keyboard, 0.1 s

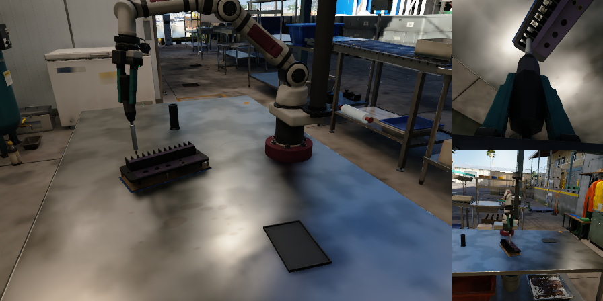R -294 224 908, -10 98 -17, 87 0 -49, 33. Camera 480, -1 40 92, 100 2 0

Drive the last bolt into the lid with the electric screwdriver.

> a2 f4 x33
